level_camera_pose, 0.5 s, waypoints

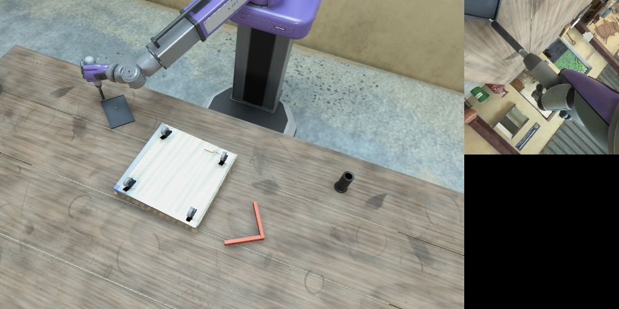R -490 941 981, -54 4 84, -82 19 -54, 0, tips 35 65 101, 19 32 75, 6 29 74, -8 26 68, -20 27 70. Base. Camera 1107, 5 85 53, 100 -5 0
R377735495446504584418519446000t500500500i500500500m500500500r500500500l500500500 B500500500

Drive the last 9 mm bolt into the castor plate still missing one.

R376734494434504575427520435000t499502500i501500498m500500501r500503485l502500482
